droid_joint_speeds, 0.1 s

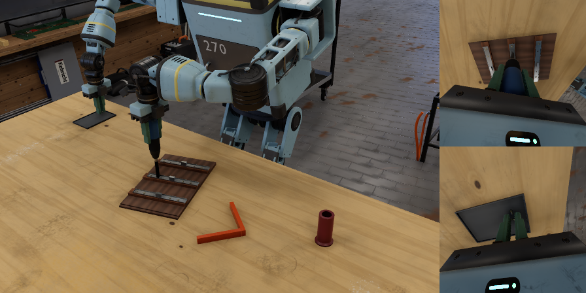R joints 19 99 -55 106 -96 36 105, 235 -571 25, 0 0 -100, -100 2 0, 10. L joints 93 9 -86 90 76 -91 -9, 442 -25 166, 0 -1 -100, -100 0 0, 35. Torso joints 472. Base. Camera 1262 930 836, -66 -56 -50, -63 78 -3

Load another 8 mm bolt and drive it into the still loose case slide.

[-0.01, -0.04, -0.01, -0.04, 0.01, -0.04, 0.00, 0.94, 0.00, 0.00, 0.00, 0.00, 0.00, 0.00, 0.00, 1.00, 0.000, 0.000, 0.000, 0.00]
